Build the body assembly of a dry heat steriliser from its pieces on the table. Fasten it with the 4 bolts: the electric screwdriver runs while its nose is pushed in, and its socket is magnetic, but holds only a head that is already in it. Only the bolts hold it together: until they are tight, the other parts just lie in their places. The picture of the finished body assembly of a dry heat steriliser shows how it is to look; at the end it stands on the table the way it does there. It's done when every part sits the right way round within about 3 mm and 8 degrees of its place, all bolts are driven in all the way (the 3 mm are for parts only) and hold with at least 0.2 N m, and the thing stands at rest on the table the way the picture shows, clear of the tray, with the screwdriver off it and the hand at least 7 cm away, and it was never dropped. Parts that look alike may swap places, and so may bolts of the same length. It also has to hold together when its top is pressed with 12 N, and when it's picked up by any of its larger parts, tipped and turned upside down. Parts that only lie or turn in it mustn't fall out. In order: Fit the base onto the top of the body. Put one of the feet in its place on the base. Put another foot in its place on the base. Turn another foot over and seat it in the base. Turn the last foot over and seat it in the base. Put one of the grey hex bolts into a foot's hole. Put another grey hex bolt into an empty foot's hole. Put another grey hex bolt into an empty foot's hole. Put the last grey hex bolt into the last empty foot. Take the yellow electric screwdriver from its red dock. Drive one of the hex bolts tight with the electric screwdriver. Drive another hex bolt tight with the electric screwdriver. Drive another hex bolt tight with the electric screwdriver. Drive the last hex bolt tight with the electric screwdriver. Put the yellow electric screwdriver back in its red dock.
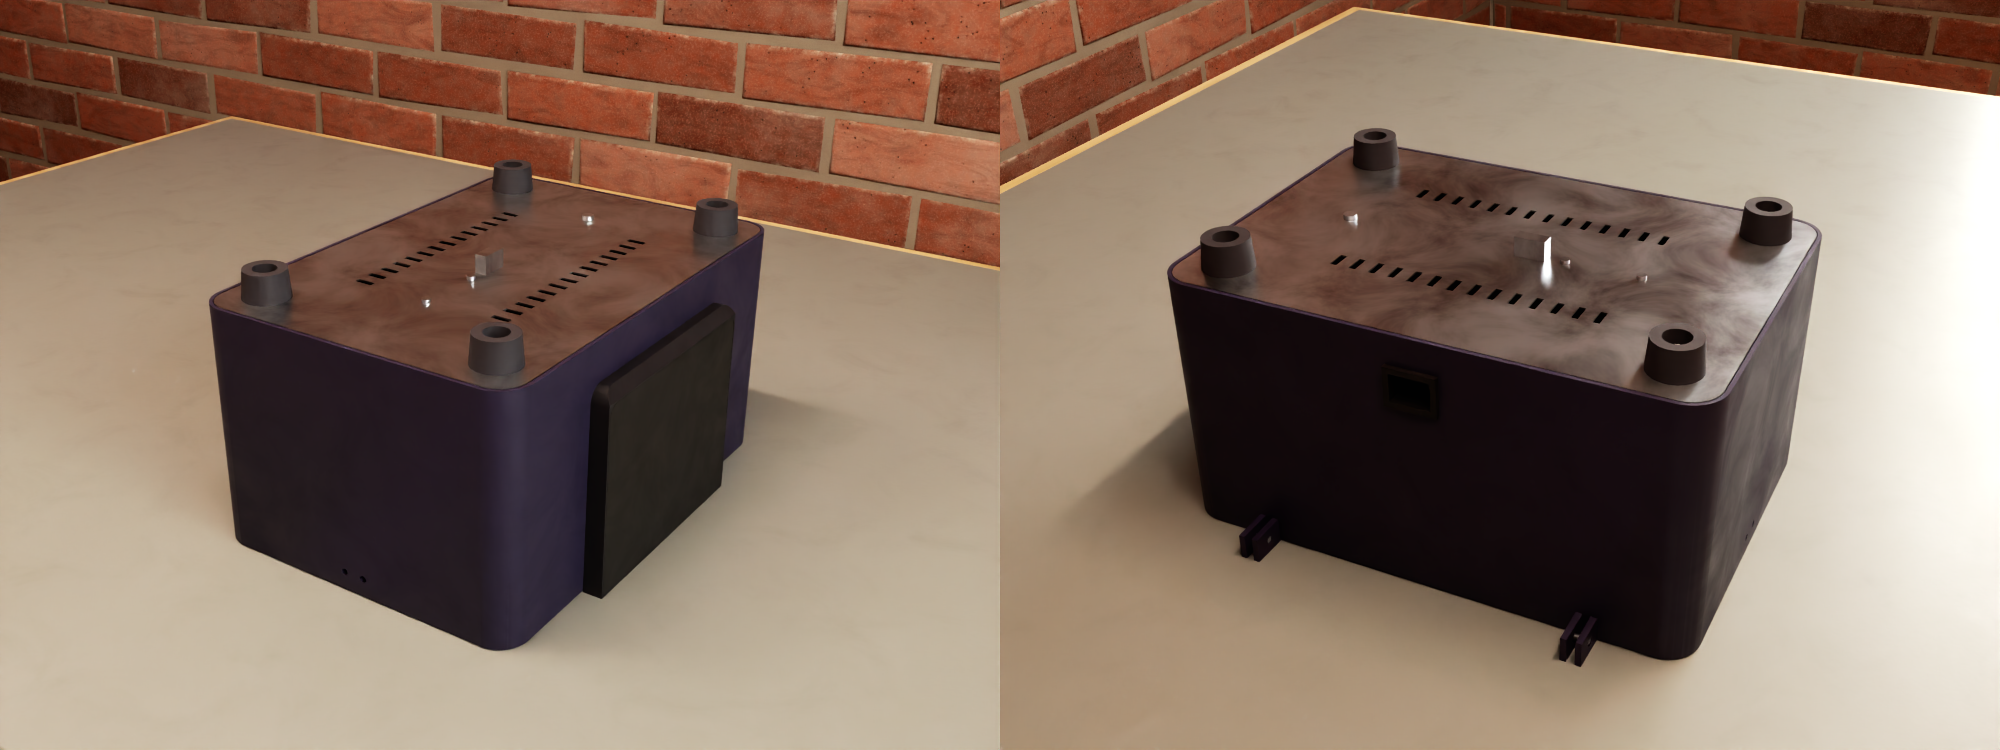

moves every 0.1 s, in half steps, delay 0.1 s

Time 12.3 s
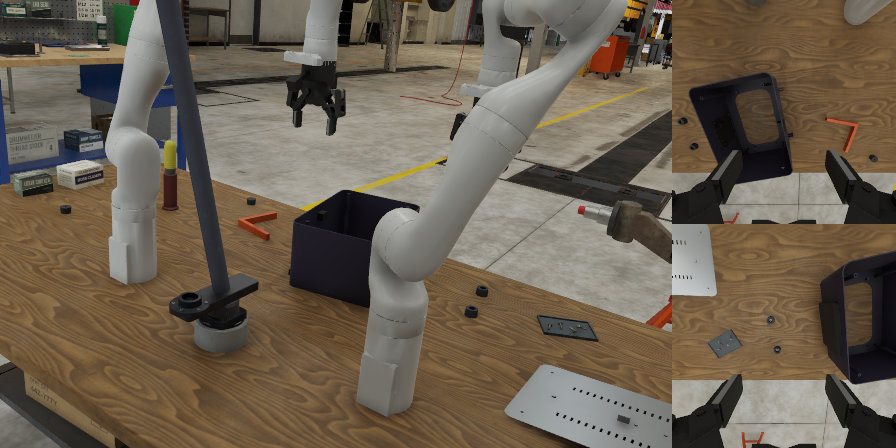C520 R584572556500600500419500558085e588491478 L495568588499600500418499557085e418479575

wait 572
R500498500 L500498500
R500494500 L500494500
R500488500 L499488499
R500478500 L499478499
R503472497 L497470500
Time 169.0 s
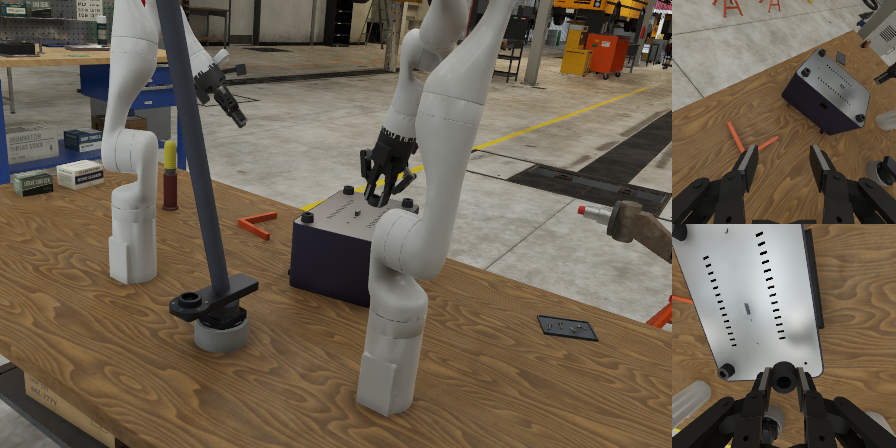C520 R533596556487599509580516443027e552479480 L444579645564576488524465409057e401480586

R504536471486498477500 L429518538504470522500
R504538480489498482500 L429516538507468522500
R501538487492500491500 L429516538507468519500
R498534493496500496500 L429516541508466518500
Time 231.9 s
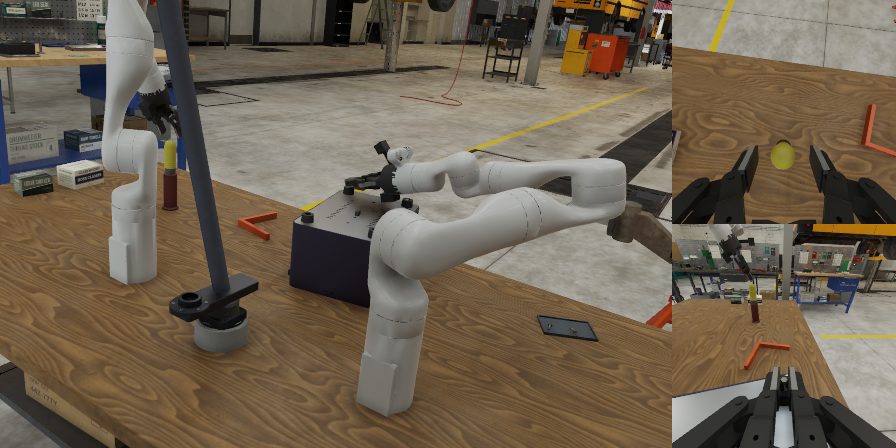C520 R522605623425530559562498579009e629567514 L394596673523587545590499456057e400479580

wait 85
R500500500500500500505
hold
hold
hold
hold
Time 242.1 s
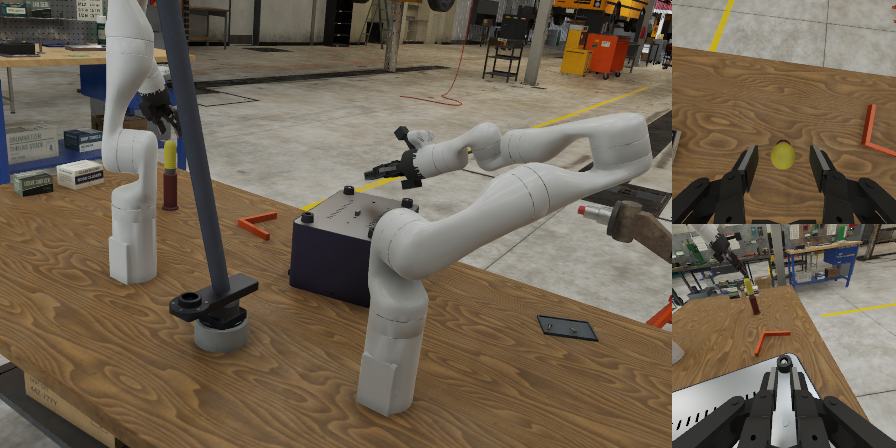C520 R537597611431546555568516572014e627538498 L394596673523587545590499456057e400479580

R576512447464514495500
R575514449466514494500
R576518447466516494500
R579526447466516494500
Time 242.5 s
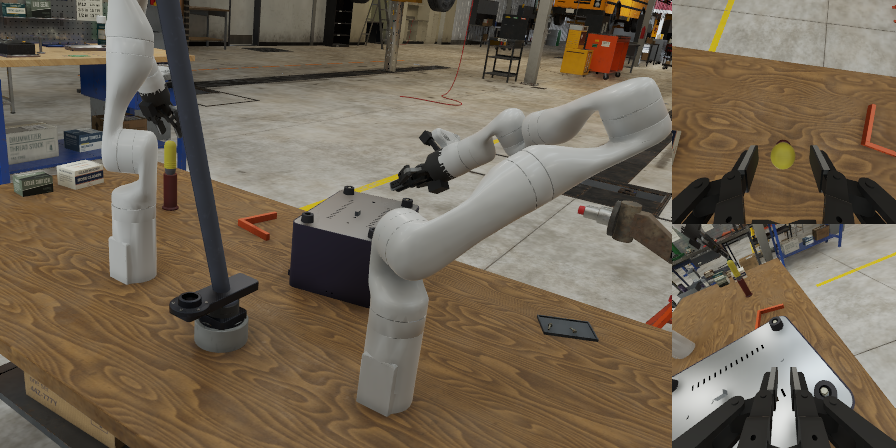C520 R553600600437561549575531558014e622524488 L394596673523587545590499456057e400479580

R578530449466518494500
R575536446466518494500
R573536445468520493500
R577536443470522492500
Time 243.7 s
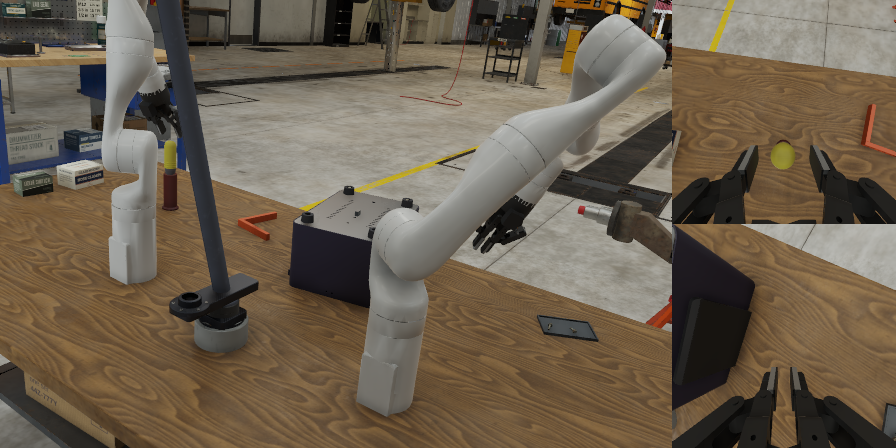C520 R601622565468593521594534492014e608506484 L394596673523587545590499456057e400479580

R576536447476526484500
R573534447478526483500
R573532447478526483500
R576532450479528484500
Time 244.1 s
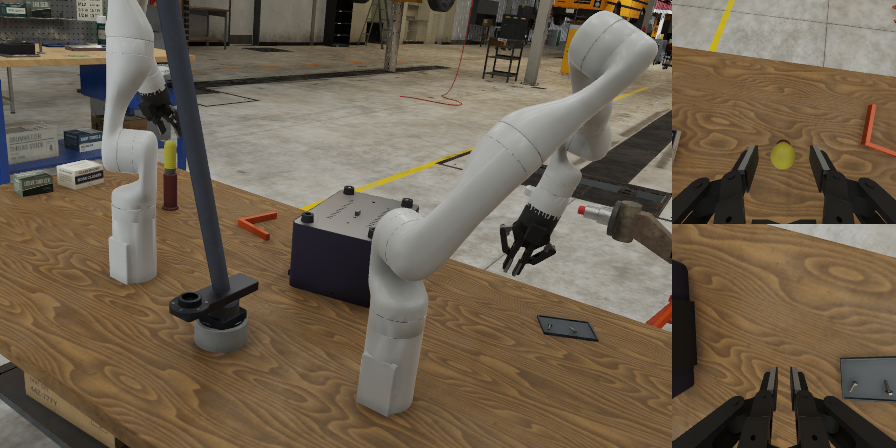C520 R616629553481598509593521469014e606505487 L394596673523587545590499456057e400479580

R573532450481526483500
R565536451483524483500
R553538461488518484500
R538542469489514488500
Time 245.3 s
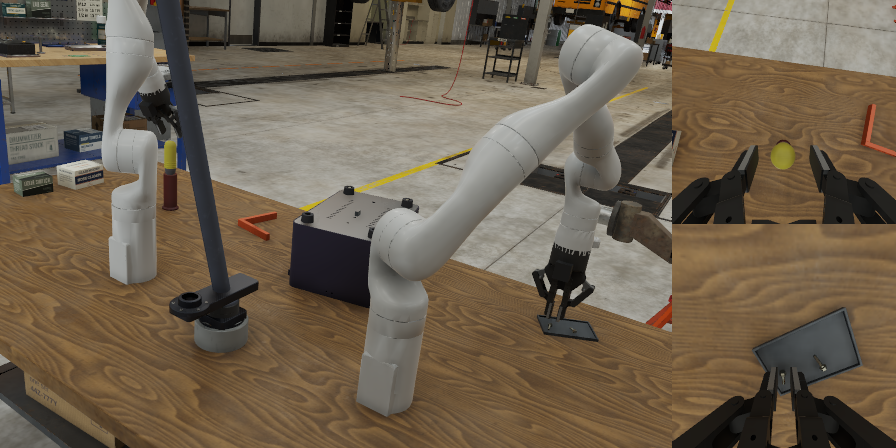C520 R635645540497600495584500446014e607510496 L394596673523587545590499456057e400479580

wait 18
R500502500
R500504500
R499508499
R499512499
R499514499
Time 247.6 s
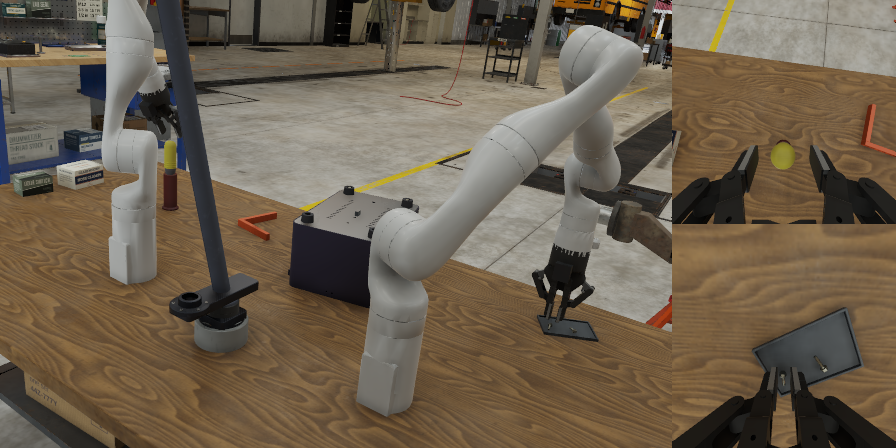C520 R635646540497600495584500446014e608510497 L394596673523587545590499456057e400479580

R500514500
R500510500
R500508500
R500504500
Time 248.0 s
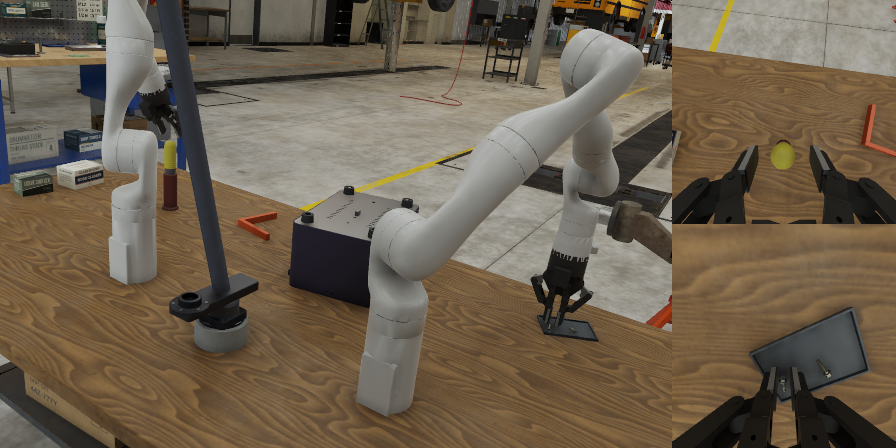C520 R635649539497600495584500446014e608511497 L394596673523587545590499456057e400479580

R500504500500500500494
hold
R500504500
hold
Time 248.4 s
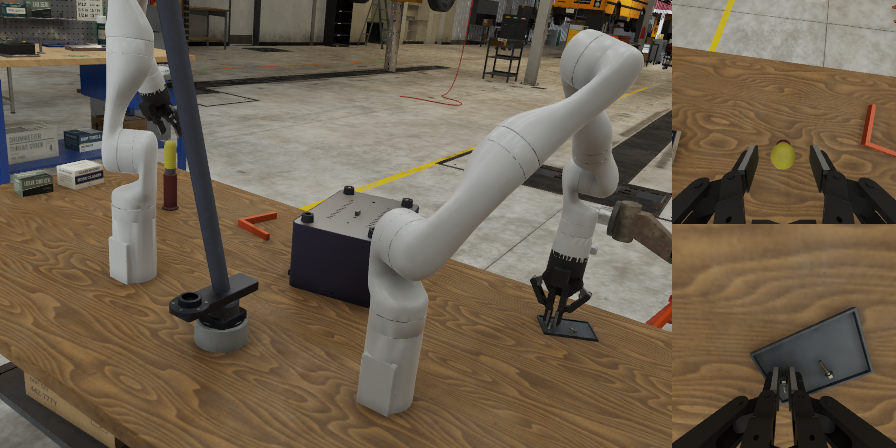C520 R635649540497600495584500446009e608512497 L394596673523587545590499456057e400479580

hold
R500504500500500500497
R500504500500500500506
hold
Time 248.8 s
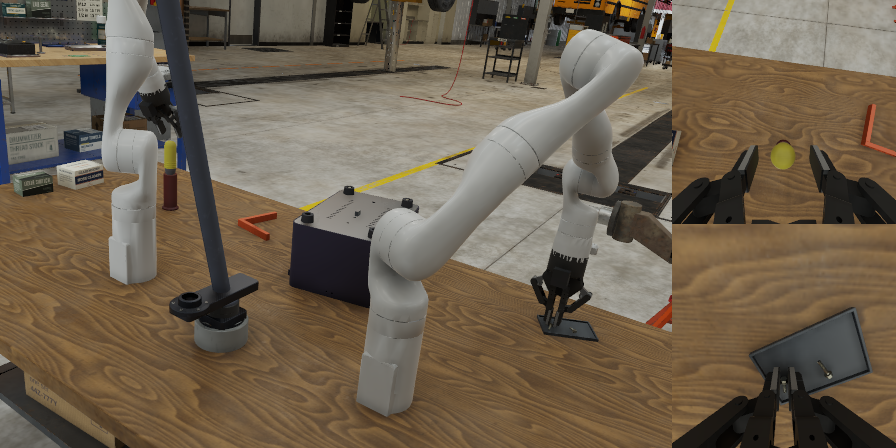C520 R635649540497600495584500446008e608512497 L394596673523587545590499456057e400479580

hold
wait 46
R500498497
R500492497
R501478499
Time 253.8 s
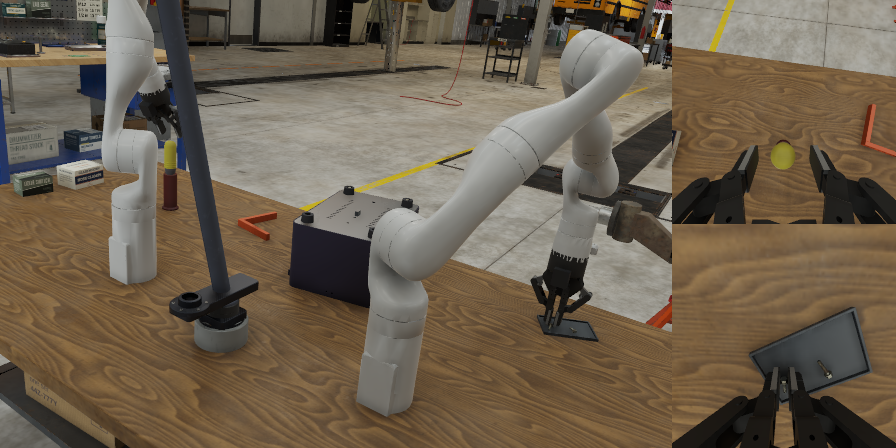C520 R635648539497600495584500446009e608511497 L394596673523587545590499456057e400479580

R500464503
R493456502501498501500
R483456501499494504490
R472456505499486507500
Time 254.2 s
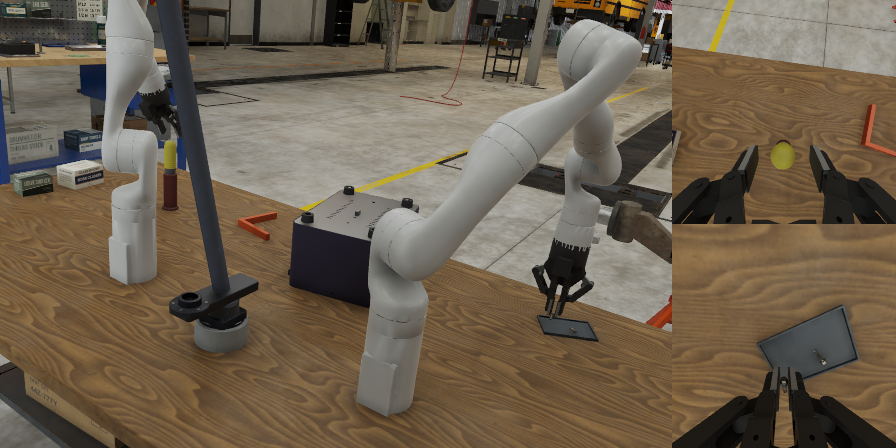C520 R633640540496600496585501448009e605507494 L394596673523587545590499456057e400479580

R457462510499480513500e497492482
R443466511500474518500
R434472511500470521500
R430472513501468523500
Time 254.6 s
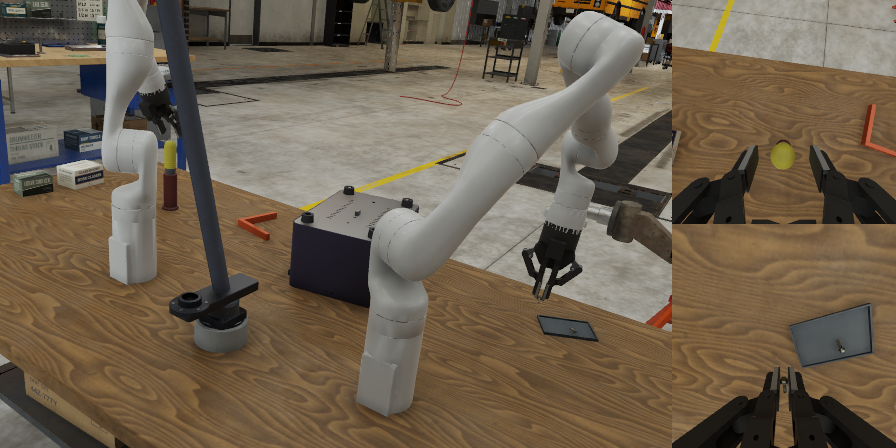C520 R622633542486599494593511464008e604505491 L394596673523587545590499456057e400479580

R430474513503468521500
R430474513504470522500
R428474511504470522500
R430472513506470524500
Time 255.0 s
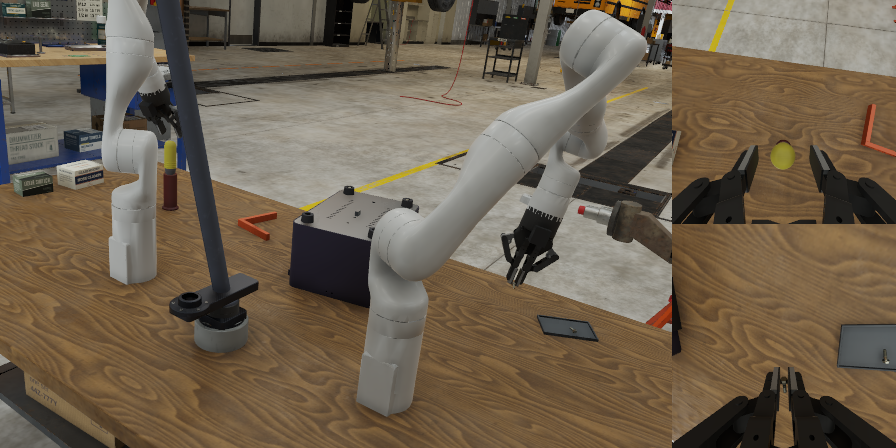C520 R607627545473596492596526486008e605505490 L394596673523587545590499456057e400479580

R429472514507468522500
R430472513507470522500
R428474511510470522500
R430472513511470523500
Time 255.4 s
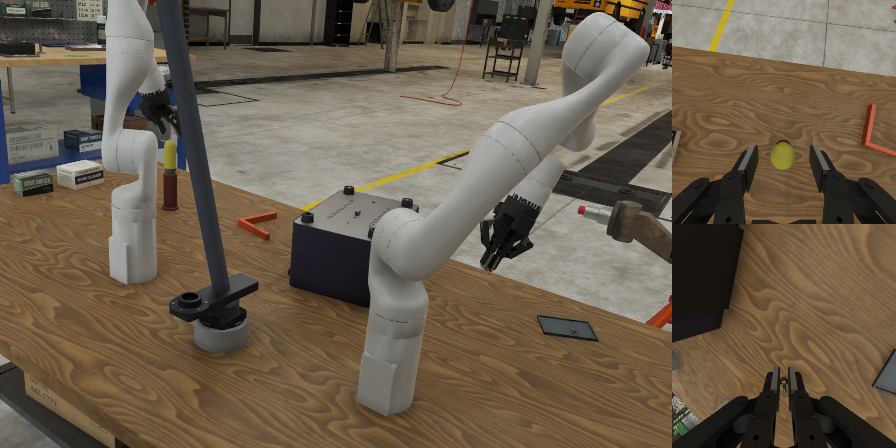C520 R592621548461592491591540509008e606507490 L394596673523587545590499456057e400479580

R429472514511472523500e520518499
R432470517511472523500
R431470514511472523500
R431470514514472523500
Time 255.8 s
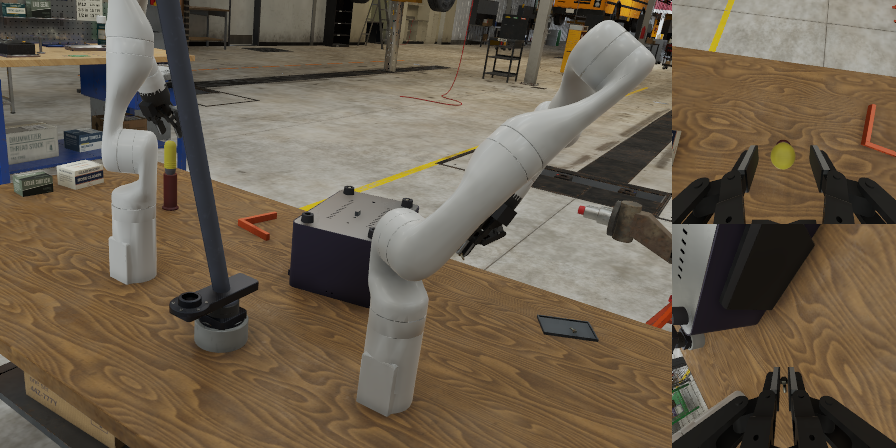C520 R577614551449585489579552532008e609510490 L394596673523587545590499456057e400479580

R427472513516474525500
R427472510516474525500
R426470512517476523500
R427472513517476523500
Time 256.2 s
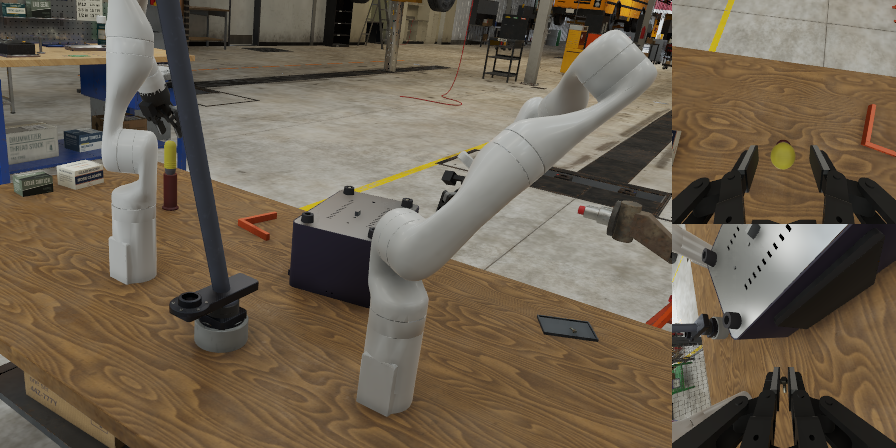C520 R562608554438577487562558552008e612513492 L394596673523587545590499456057e400479580

R429470514518476524500
R431472514518476524500
R431472514520478526500
R431472514521480524500e524538516
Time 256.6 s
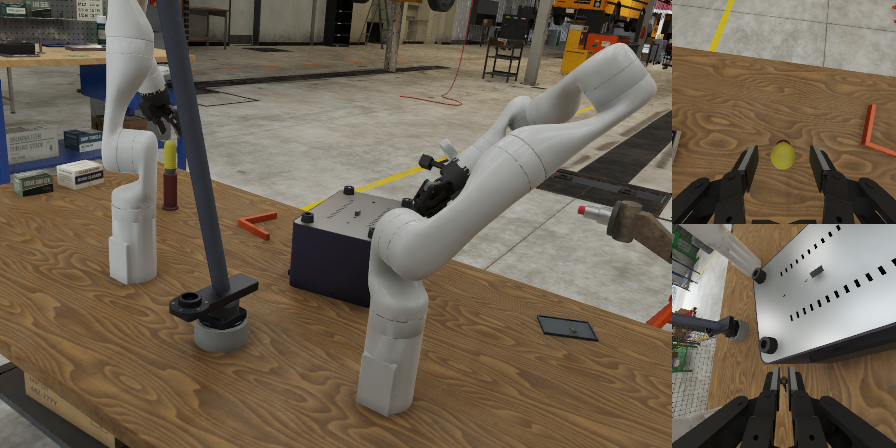C520 R547602557428568486541559570008e616519495 L394596673523587545590499456057e400479580

R431476514521480524500
R430482513521480524500
R431488514523482526500
R431490514524484524500
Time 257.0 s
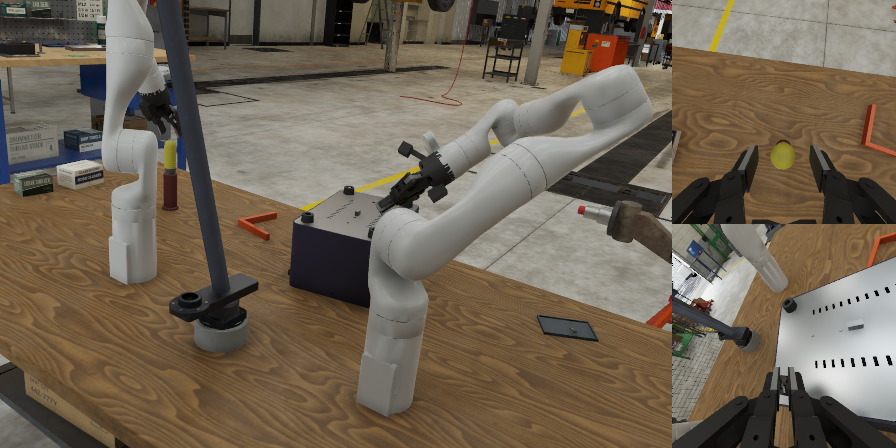C520 R532598560419557485521552583008e620528500 L394596673523587545590499456057e400479580

R433492515524484524500
R431494514525484523500
R431496514525486523500
R433496513527486524500
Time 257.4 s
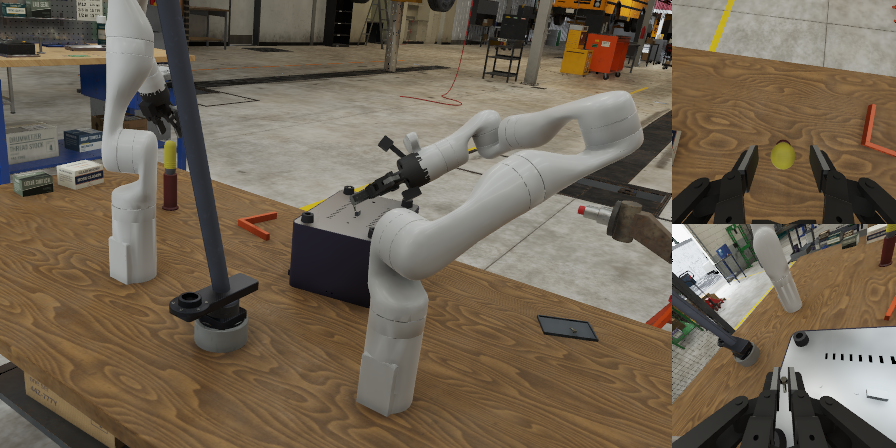C520 R518596563413546484503537593008e623539508 L394596673523587545590499456057e400479580

R434498511526488525500
R437498511526490525500
R441498512525490523500
R451504513521492519500
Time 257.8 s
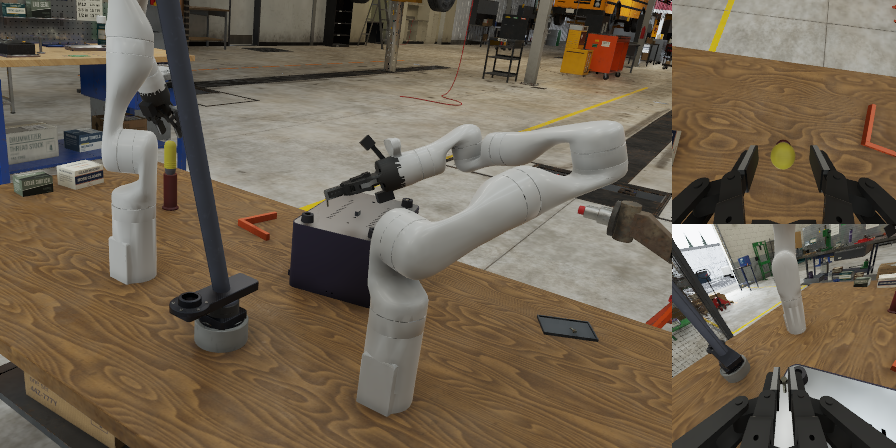C520 R505595565407534484489518598008e625554516 L394596673523587545590499456057e400479580

R459514510516494515500
R473520506510498509500
R485522502506500505500
R494518500
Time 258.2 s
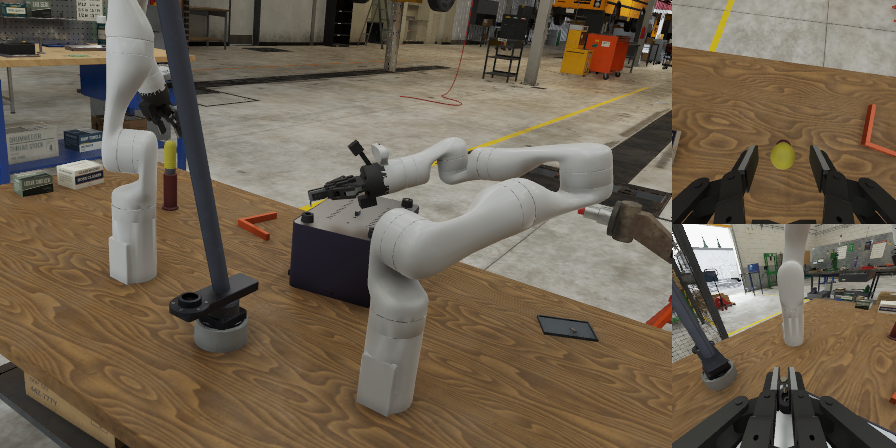C520 R498599567405528484485509599008e624563521 L394596673523587545590499456057e400479580

R499514499500500500500
hold
hold
hold
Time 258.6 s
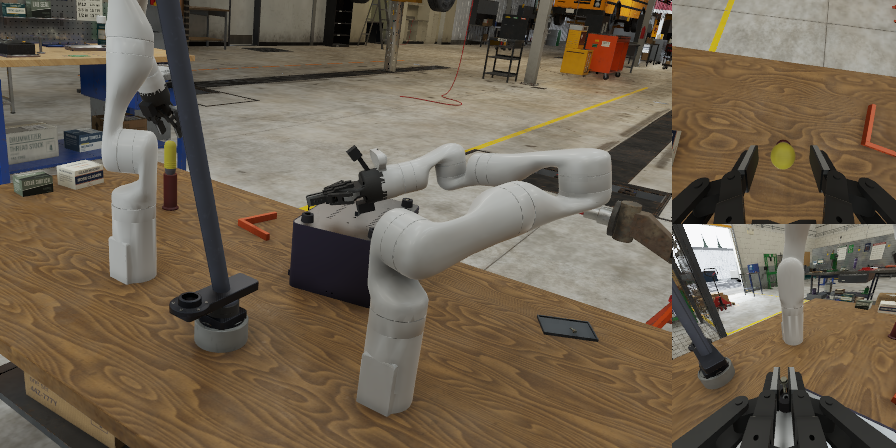C520 R498601567405528484485509599008e624564521 L394596673523587545590499456057e400479580

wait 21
R499506499
R499512499
R497514500
R497514500
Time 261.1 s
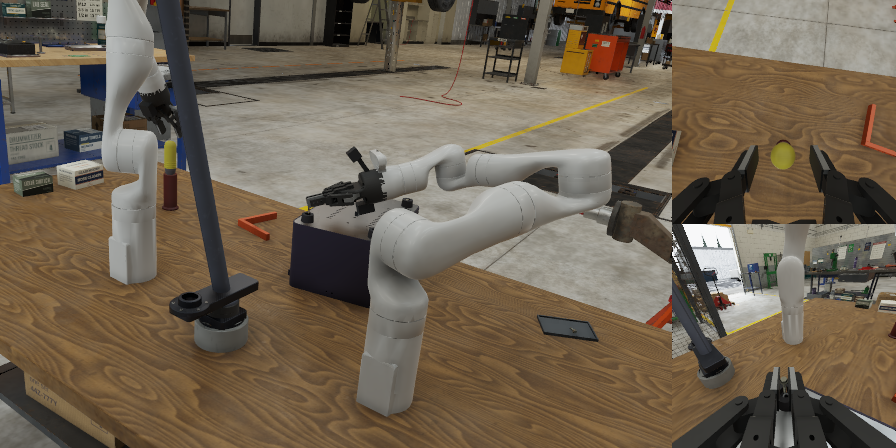C520 R498602566405528484485509599008e624565521 L394596673523587545590499456057e400479580

R499512499
R500510497
R503506500
R503504503
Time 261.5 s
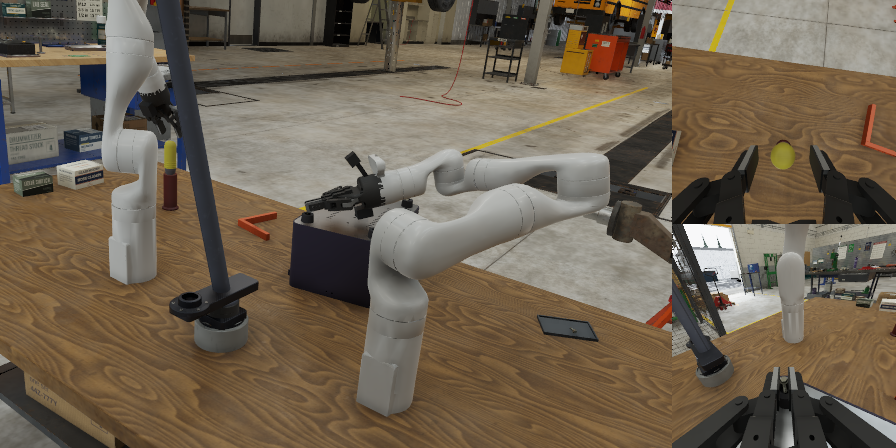C520 R498604566405528484485509599008e625567521 L394596673523587545590499456057e400479580

R502504504
R499504504
R497504503
R497502500
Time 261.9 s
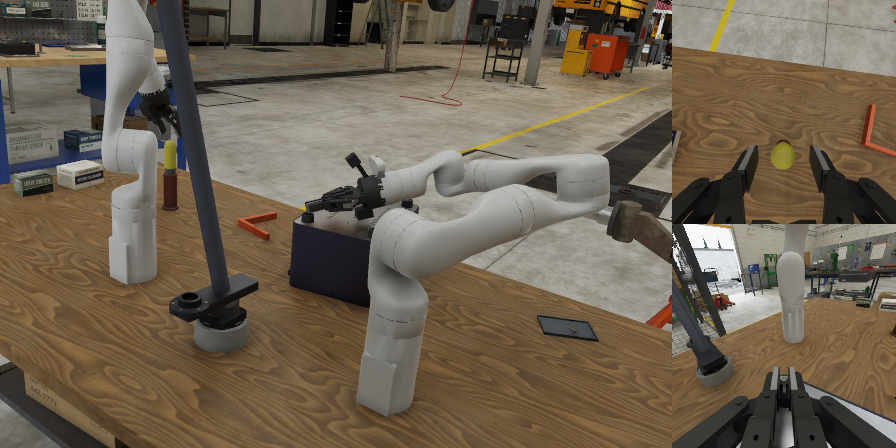C520 R498605566405528483485509599008e624567522 L394596673523587545590499456057e400479580

R499502499
R501502499
hold
R501502501
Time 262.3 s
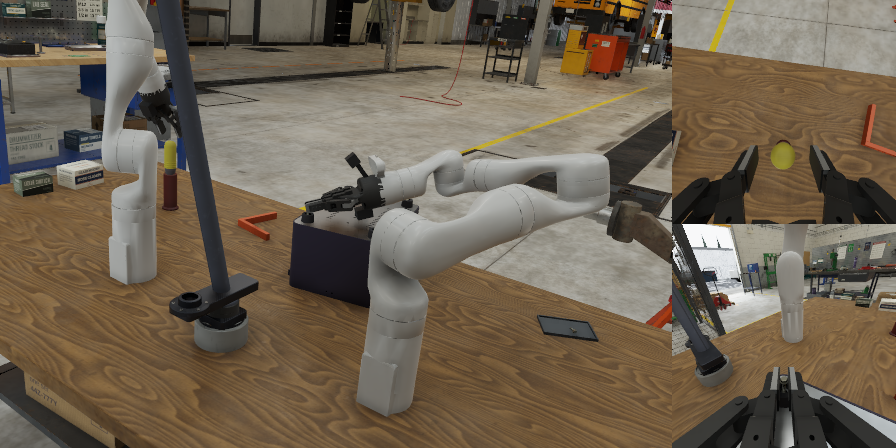C520 R498605567405528484486508599008e625567521 L394596673523587545590499456057e400479580

R501504501
R500506500
hold
hold
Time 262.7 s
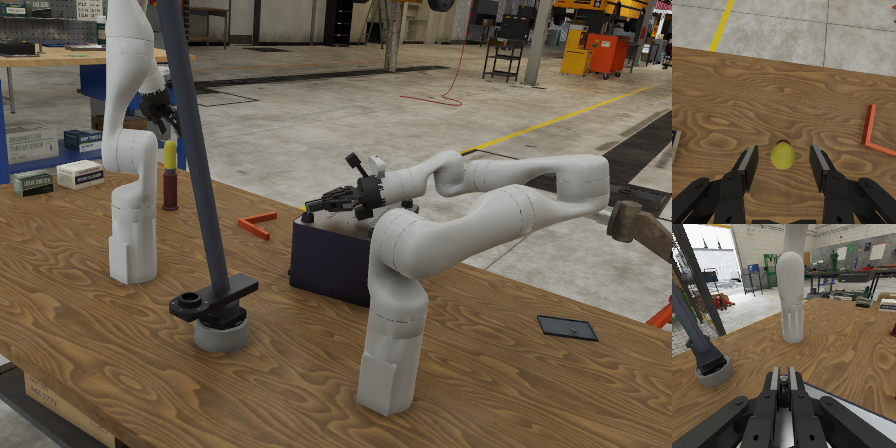C520 R498605567405527484485509599008e625567522 L394596673523587545590499456057e400479580

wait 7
R500504500
R499500501
R499498501
R499500501
R500502500
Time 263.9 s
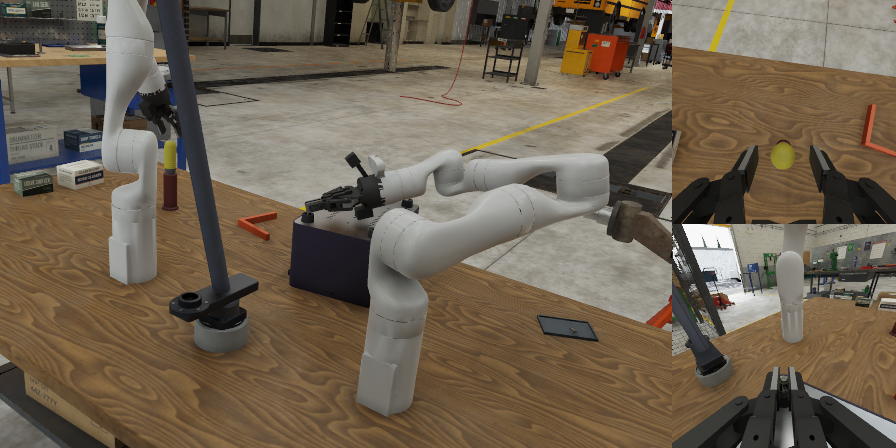C520 R498605567405528484486509599008e624567522 L394596673523587545590499456057e400479580

R503504500
R501504501
R499502501
hold
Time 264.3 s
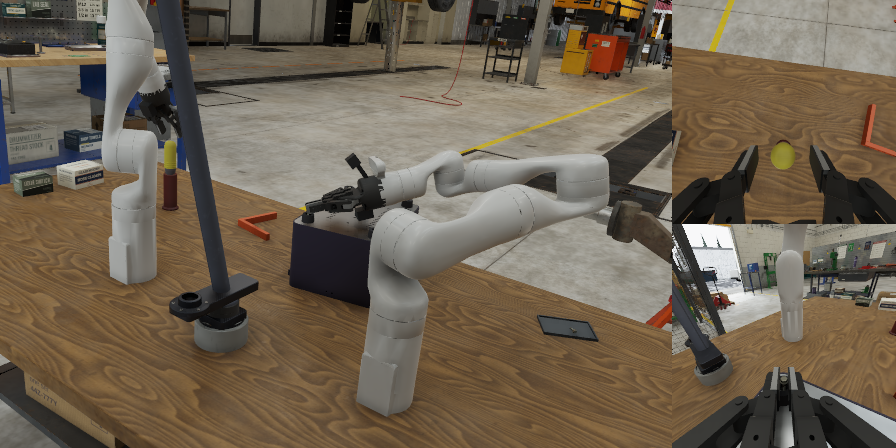C520 R498605567405528484485509599008e624567522 L394596673523587545590499456057e400479580

R496500499
R500500497
R503500497
R504500501
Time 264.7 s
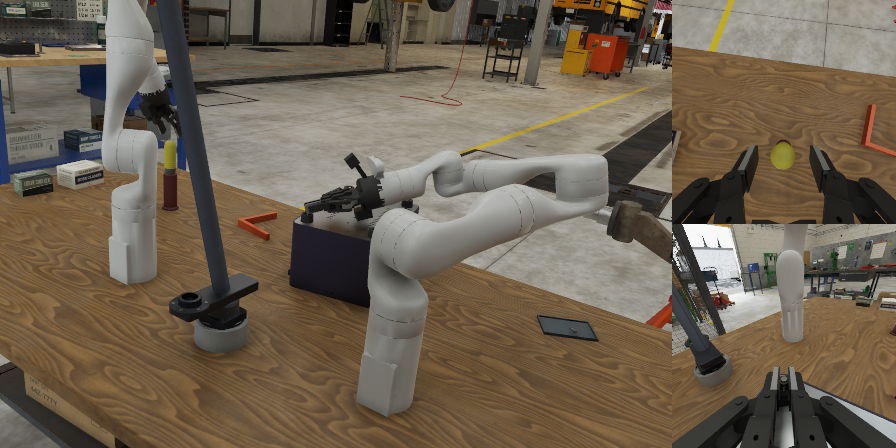C520 R498605567405528484486509599008e624567522 L394596673523587545590499456057e400479580

R500500503
hold
R499504499
hold
